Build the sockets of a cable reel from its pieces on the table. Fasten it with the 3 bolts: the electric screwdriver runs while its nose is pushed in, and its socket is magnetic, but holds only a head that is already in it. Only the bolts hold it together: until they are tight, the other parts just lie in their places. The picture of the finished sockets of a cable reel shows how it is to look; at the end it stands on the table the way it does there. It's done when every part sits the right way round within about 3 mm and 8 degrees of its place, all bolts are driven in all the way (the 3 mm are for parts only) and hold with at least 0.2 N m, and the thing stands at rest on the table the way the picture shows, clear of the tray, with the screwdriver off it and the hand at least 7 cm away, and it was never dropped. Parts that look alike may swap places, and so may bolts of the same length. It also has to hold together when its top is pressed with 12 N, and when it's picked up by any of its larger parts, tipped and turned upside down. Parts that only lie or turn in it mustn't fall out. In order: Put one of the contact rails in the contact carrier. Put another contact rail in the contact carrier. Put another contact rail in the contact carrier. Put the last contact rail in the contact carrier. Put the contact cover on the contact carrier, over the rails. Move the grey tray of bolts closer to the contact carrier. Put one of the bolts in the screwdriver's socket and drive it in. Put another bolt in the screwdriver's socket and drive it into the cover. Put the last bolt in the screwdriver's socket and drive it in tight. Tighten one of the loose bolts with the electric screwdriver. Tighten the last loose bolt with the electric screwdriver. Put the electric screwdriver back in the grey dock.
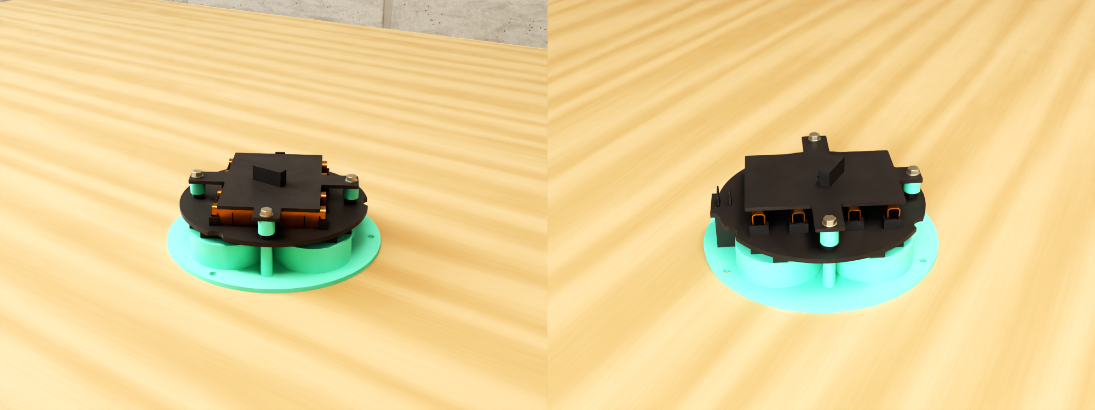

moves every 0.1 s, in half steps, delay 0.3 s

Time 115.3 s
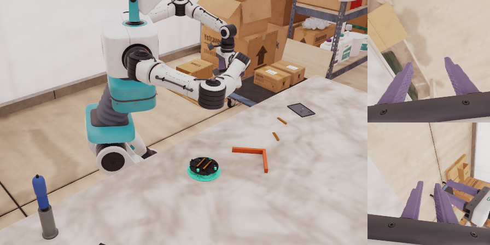C531 R542697647489570571491429569024e515650532 L549716687499600499461500592067e495632737

R498500485500504500500 L506500483500504500500 B500500423
R498500487500504500500 L502500485 B500500421
R498500492 L500500488499502497500 B500500420
R498500496 L500500493499502497500 B500500420
B500500421
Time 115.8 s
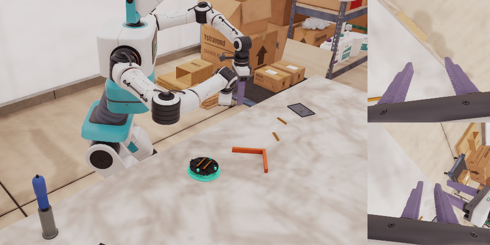C531 R540697614510570571511429569024e478650509 L558716651498600500489500599067e521633710

L501500503 B500500423
R502500504 L503500507500498500500 B500500426
R505500508500498500500 L503500511 B500500430
R507500511500496500500 L503500514500496500500 B500500436
R510500515499496502500 L506500517 B500500442
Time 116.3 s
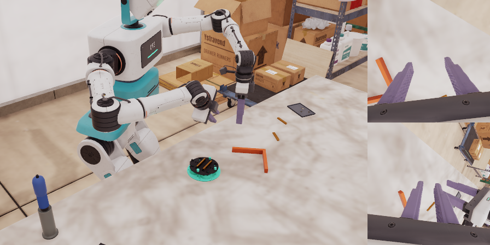C531 R525697578534570563534428561024e435650501 L555716605499600501525500597067e539633678

R512500514499496502500 L509500520500496500500 B500500448
R514500515500494500500 L510500522500494500500 B500500455
R516500516500494500500e525496501 L512500523499494502500e506492525 B500500463
R517500517500494500500 L512500526499494502500 B500500471
R519500519500494500500 L516498528500492500500 B500500479
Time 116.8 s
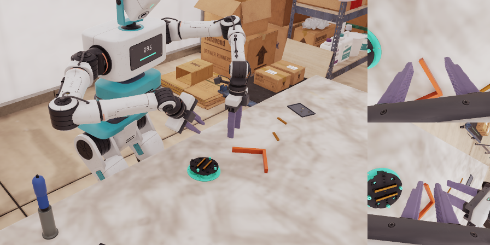C531 R511697559546570554547429552024e407650503 L545716580499600501544499590067e547633654

R520500521500492500500 L515500530500492500500 B500500488
R523500521500492500500 L516500531500492500500
R521500520500494500500 L515500530500494500500
R514500515500496500500 L510500522500496500500
R507500509 L505500510
